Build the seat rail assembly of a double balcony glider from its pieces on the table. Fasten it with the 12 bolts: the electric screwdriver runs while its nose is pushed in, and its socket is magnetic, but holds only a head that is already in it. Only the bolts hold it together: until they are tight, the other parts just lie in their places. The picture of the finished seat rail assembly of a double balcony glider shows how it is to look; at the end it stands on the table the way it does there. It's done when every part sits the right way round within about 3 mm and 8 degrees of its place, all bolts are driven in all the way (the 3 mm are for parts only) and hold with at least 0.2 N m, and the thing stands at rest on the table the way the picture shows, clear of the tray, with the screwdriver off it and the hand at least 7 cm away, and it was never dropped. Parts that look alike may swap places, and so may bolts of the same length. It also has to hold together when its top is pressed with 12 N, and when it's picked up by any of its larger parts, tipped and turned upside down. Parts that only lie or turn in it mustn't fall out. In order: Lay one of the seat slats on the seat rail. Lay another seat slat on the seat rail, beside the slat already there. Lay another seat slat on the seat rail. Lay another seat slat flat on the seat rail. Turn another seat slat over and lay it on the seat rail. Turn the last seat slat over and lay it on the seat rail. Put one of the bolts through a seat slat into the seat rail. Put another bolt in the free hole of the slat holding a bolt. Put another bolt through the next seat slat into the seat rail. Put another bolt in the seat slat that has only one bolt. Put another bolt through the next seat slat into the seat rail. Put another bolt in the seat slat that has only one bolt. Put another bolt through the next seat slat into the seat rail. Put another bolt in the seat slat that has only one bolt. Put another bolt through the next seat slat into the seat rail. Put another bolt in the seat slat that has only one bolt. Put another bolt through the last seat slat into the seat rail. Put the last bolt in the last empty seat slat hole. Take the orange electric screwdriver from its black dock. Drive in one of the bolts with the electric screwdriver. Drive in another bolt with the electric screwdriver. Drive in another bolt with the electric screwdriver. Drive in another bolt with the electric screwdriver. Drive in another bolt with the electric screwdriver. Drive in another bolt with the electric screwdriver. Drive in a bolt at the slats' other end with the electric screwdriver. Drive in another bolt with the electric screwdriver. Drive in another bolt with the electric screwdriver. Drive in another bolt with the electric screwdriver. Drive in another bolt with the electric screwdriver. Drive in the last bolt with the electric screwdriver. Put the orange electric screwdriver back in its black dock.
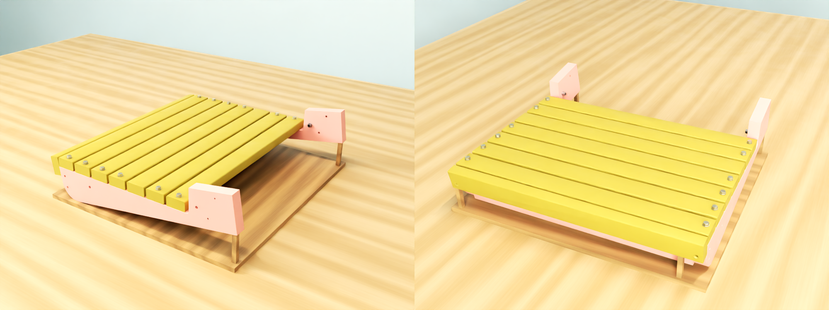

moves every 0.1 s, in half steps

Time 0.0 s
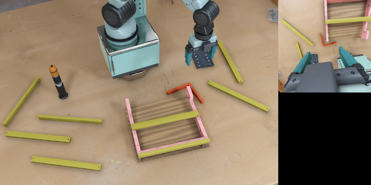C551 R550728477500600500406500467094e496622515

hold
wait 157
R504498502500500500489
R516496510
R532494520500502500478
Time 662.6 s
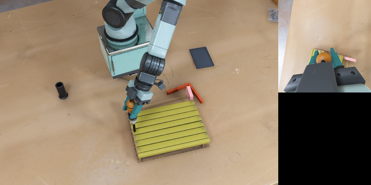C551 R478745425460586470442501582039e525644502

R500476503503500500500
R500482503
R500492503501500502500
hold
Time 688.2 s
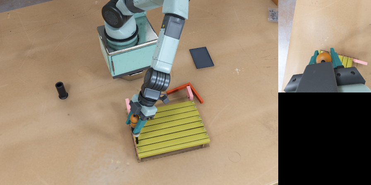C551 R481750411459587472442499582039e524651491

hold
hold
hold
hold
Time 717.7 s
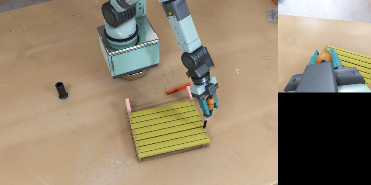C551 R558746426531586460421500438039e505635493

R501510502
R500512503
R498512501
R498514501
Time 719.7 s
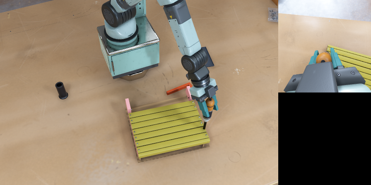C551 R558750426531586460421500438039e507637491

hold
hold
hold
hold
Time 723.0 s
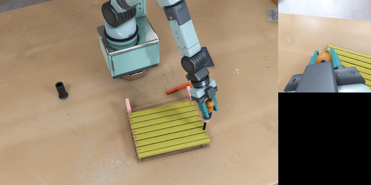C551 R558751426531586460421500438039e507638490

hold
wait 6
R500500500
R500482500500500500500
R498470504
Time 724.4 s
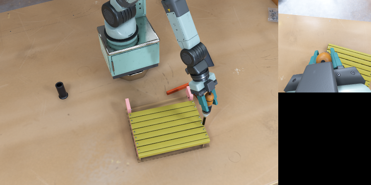C551 R557744430531586460421500438039e504633496

R496506524
R499506511
hold
R498498501
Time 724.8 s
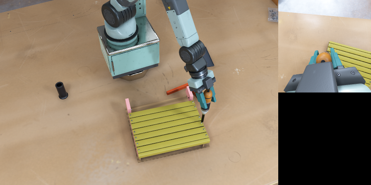C551 R556746434531586460421500438039e505632497

hold
hold
hold
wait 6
R500500500
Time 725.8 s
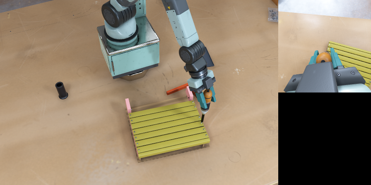C551 R556746434531586460421500438039e505632497

R500504500
R500510500
R500512500
R500512500
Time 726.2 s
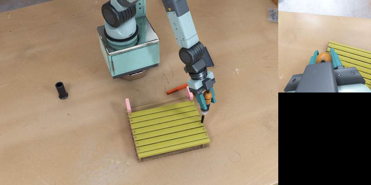C551 R556748434531586460421500438039e506633497

R498514501
R498514501
hold
hold
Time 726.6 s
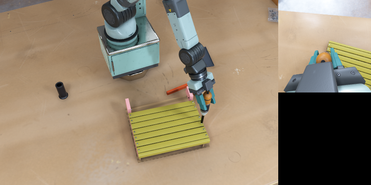C551 R556748434531587461421500438039e506634496

hold
R500508500
R500510500
hold
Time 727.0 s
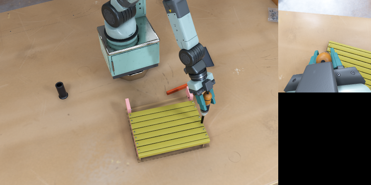C551 R556749434531586460421500438039e507634496

R498510501
hold
hold
R500510500
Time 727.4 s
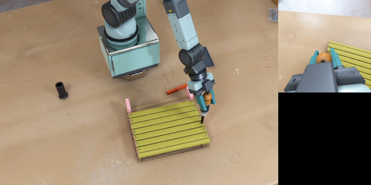C551 R556749434531586460421500438039e507634496

hold
hold
R498510501
hold
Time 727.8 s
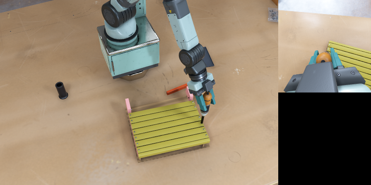C551 R556749434531586460421500438039e507634496

R498512501
hold
hold
hold
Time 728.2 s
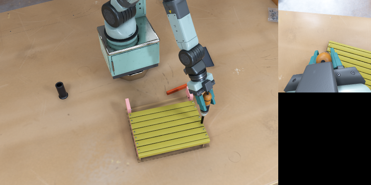C551 R556750434531586460421500438039e507634495

hold
hold
hold
hold
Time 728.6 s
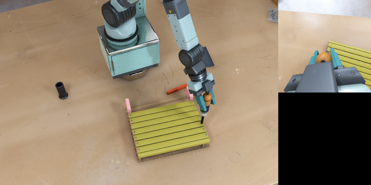C551 R556750434531586460421500438039e507634495

hold
hold
R500510500
hold
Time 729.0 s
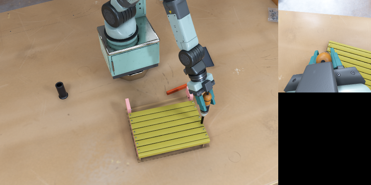C551 R556750434531586460421500438039e507635495

R498510501
R498510501
hold
R500512500
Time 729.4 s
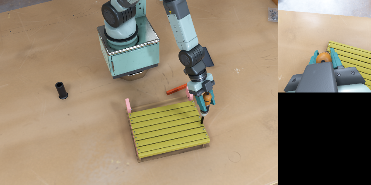C551 R556750434531586460421500438039e507635495

hold
hold
R498510501
hold
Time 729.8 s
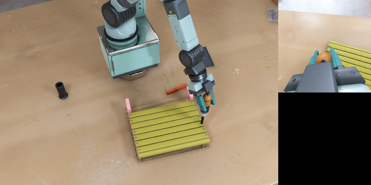C551 R556750434531586460421500438039e507635495

hold
hold
R500510500
R500512500
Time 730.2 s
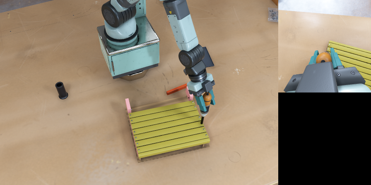C551 R556750433531586460421500438039e507635495

hold
R498510501
hold
hold
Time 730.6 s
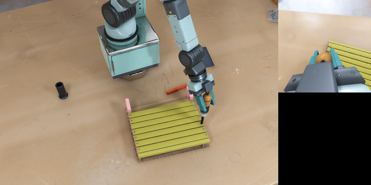C551 R556751434531586460421500438039e507635495

R498510501
R498512501
hold
hold
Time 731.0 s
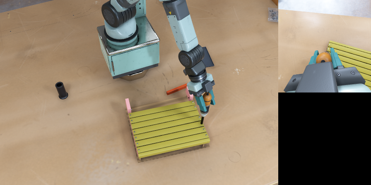C551 R556751434532586461422500438039e507635495

hold
hold
hold
hold
hold
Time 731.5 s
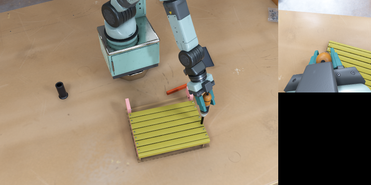C551 R556751434531586460421500438039e507635495

hold
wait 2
R500508500
R500494500
R500476500
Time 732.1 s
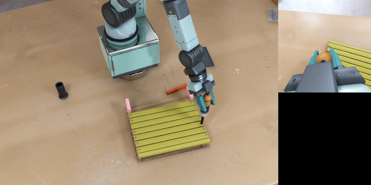C551 R556750434531586460421500438039e507634495

R498468507
R497466513
R495480525
R492492535
